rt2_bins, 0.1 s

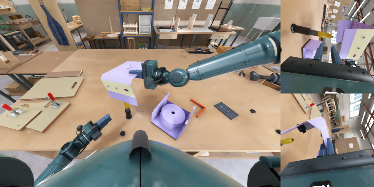R 480 38 413, 50 83 -23, 20 15 97, 1. L 378 182 181, 77 -64 1, -1 0 100, 26. Base. Head 0 46. Camera 110 0 660, 69 0 -72, 0 -100 0

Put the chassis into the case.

0 128 128 127 133 125 119 255 128 128 128 128 128 128 196 128 128 128 128 128
